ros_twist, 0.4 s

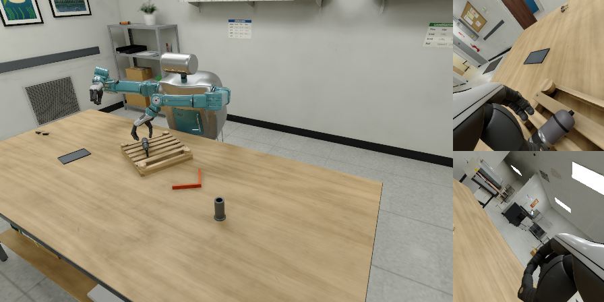R 574 -320 263, 40 14 -90, 85 31 43, 0, tips 17 41 107, 20 51 108, 7 45 63. L 565 -57 112, 0 0 -100, -64 77 0, 50, tips 15 -15 124, 23 -79 125, 7 -80 125. Base. Camera 1654 835 761, -81 -31 -49, -35 94 -2

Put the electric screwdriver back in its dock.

right_twist: {linear: {x: 0.000, y: 0.000, z: 0.000}, angular: {x: 0.00, y: 0.00, z: 0.00}}
right_gripper: {position: 0.000}
right_thumb: {thumb_x: 0.000, thumb_y: 0.000, thumb_z: 0.000}
right_index: {index_x: 0.000, index_y: 0.000, index_z: 0.000}
right_middle: {middle_x: 0.000, middle_y: 0.000, middle_z: 0.000}
left_twist: {linear: {x: -0.001, y: 0.000, z: -0.022}, angular: {x: 0.00, y: 0.00, z: 0.00}}
left_gripper: {position: 0.050}
left_thumb: {thumb_x: 0.000, thumb_y: 0.000, thumb_z: 0.000}
left_index: {index_x: 0.000, index_y: 0.000, index_z: 0.000}
left_middle: {middle_x: 0.000, middle_y: 0.000, middle_z: 0.000}
cmd_vel: {linear: {x: 0.000, y: 0.000}, angular: {z: 0.000}}
